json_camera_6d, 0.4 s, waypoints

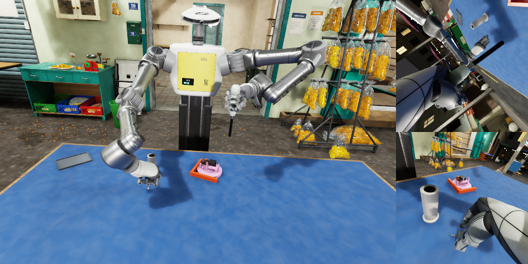R -206 209 900, -16 73 66, 96 -4 28, 1, tips 18 38 122, 19 63 124, 7 47 80, -11 43 71. L 139 -85 786, -12 52 -85, 99 -2 -15, 0, tips 19 -52 133, 17 -65 134, 7 -41 79, -10 -38 74. Base. Camera 628, 5 -90 -43
{"right": {"position": [-0.206, 0.209, 0.900], "rotation": [-0.226, -0.678, 0.699, 0.961, -0.036, 0.275], "gripper": 0.001, "thumb": [0.018, 0.038, 0.122], "index": [0.019, 0.063, 0.124], "middle": [0.007, 0.047, 0.080], "ring": [-0.011, 0.043, 0.071]}, "left": {"position": [0.139, -0.085, 0.786], "rotation": [0.093, 0.856, 0.508, 0.988, -0.018, -0.151], "gripper": 0.000, "thumb": [0.019, -0.052, 0.133], "index": [0.017, -0.065, 0.134], "middle": [0.007, -0.041, 0.079], "ring": [-0.010, -0.038, 0.074]}, "base": [0.000, 0.000, 0.000]}

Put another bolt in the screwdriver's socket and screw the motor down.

{"right": {"position": [-0.210, 0.226, 0.921], "rotation": [-0.177, -0.677, 0.715, 0.974, -0.014, 0.228], "gripper": 0.001, "thumb": [0.018, 0.038, 0.123], "index": [0.019, 0.062, 0.124], "middle": [0.007, 0.047, 0.080], "ring": [-0.011, 0.043, 0.071]}, "left": {"position": [0.139, -0.085, 0.786], "rotation": [0.094, 0.854, 0.512, 0.988, -0.018, -0.151], "gripper": 0.000, "thumb": [0.019, -0.053, 0.132], "index": [0.017, -0.064, 0.133], "middle": [0.007, -0.043, 0.075], "ring": [-0.010, -0.041, 0.068]}, "base": [0.000, 0.000, 0.000]}
